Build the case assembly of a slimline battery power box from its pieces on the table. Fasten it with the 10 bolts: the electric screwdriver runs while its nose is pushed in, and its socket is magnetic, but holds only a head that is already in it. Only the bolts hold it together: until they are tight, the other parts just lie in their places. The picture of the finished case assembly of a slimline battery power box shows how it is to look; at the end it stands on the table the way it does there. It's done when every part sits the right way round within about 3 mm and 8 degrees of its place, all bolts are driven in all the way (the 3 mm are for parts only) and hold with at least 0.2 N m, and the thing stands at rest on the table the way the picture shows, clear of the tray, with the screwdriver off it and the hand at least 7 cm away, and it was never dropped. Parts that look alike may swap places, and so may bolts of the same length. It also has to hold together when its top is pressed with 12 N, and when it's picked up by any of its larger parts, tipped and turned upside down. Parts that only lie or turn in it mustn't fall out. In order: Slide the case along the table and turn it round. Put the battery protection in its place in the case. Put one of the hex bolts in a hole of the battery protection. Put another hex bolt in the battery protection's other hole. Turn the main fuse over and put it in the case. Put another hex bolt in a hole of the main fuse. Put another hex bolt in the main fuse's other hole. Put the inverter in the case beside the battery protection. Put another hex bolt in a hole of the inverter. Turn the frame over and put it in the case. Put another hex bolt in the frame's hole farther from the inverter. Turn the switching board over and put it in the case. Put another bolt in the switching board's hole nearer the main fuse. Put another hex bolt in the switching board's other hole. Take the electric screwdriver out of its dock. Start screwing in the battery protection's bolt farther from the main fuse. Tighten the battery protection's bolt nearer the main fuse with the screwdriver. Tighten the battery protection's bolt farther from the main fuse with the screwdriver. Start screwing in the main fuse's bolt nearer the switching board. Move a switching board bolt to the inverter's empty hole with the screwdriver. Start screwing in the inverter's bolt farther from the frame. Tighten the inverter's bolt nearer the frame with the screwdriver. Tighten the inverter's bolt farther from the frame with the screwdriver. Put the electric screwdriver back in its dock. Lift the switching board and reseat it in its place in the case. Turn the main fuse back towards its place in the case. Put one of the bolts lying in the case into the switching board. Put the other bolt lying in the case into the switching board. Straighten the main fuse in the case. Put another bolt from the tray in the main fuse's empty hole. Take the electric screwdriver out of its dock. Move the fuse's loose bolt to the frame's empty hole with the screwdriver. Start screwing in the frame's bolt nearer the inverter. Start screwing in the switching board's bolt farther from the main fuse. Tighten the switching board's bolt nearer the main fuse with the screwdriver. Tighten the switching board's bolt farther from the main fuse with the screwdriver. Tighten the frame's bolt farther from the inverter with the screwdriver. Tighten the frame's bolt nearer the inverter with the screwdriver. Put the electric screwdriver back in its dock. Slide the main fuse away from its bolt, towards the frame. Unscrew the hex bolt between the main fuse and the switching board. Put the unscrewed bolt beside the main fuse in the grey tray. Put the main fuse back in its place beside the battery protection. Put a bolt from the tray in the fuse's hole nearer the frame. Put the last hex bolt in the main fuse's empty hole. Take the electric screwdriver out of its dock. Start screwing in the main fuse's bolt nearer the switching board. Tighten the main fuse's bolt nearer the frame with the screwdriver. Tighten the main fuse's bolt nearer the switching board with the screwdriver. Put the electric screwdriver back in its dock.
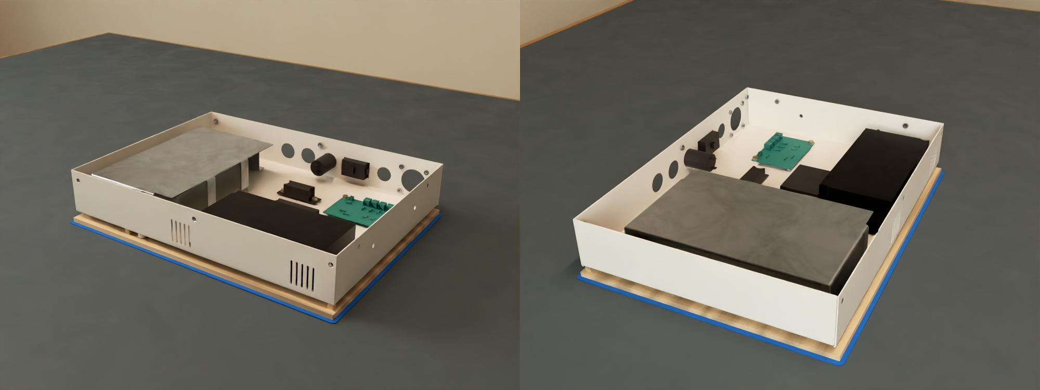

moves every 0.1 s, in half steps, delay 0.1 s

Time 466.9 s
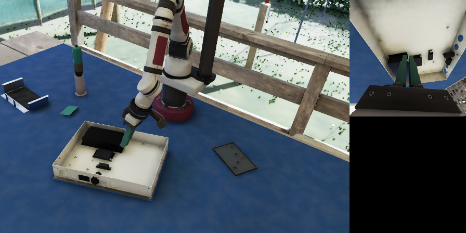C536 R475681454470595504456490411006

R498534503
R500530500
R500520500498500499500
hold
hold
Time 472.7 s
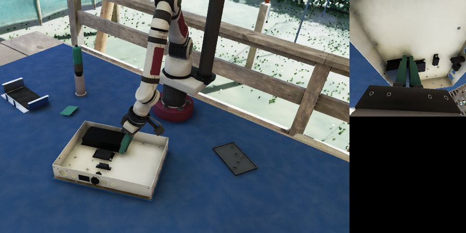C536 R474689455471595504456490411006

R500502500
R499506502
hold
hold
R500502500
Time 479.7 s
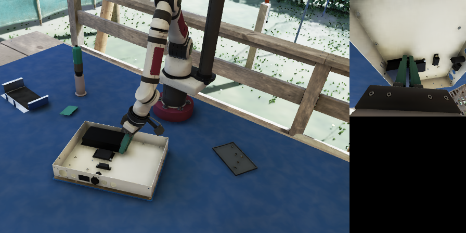C536 R474689455471595504456490411006

R501500498
R501502498
R501504498
hold
hold
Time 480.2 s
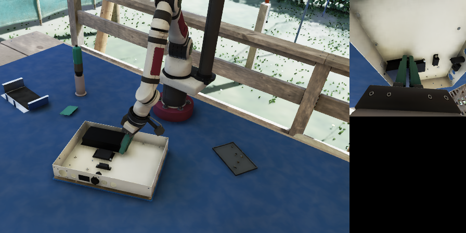C536 R475689455470595504456490411006

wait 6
R500500500
R500498500
R499496502
R498498503
R497504500
R498506499
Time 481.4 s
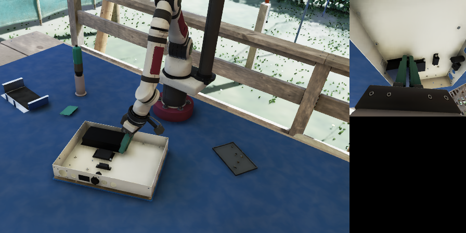C536 R474688455471596504456490411006

R500504500
hold
hold
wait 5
R500500500
R500498500
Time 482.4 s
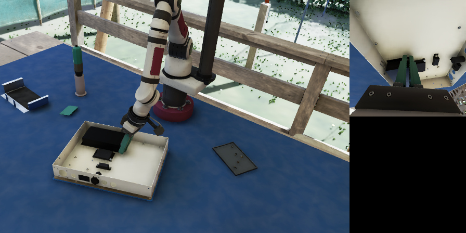C536 R474689455470595504456490411006

R500496500
hold
R500500500
R500504500
R500504500
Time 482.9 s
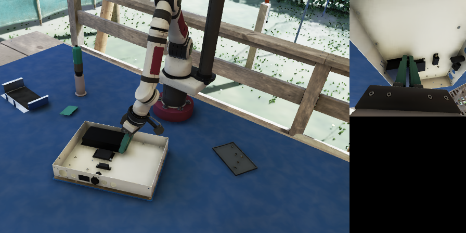C536 R474688455471595504456490411006

hold
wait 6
R500498500
R500496500
hold
R499498502
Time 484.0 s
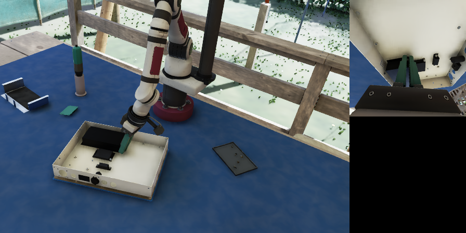C536 R474688455471595504456490411006

R499500502
R500504500
hold
hold
hold
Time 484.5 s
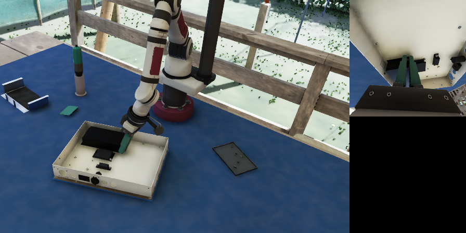C536 R474689455471595504456490411006

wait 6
R500498500
R501496498
R504498498
R504500498
R503504500
hold
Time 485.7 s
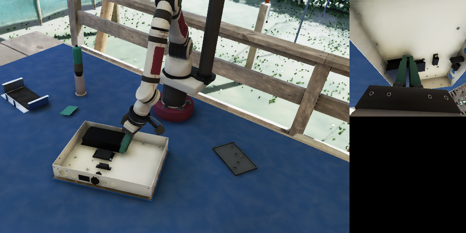C536 R475688455470595504456490411006

R500502500
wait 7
R500498500
R500496500
R497496500
R496500499
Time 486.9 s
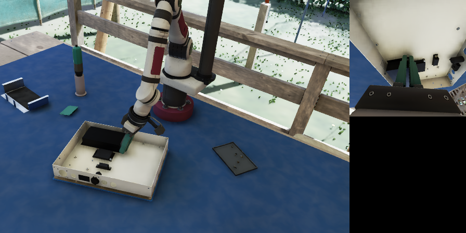C536 R475688455471595504456490411006

R498504499
R500506500
hold
hold
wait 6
R500498500
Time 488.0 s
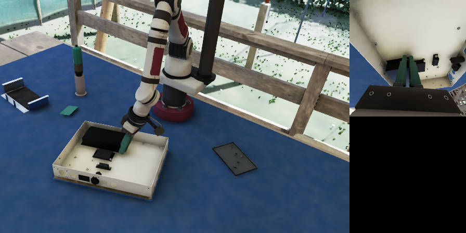C536 R474689454470595504456490411006

R499496502
hold
R500500503
R500504503
R499504502
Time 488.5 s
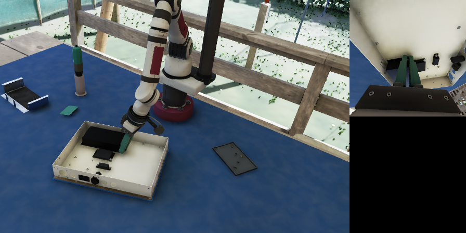C536 R474688455471595504456490411006

hold
hold
R500502500
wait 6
R500500500
R501488498
R501472498
R500468500
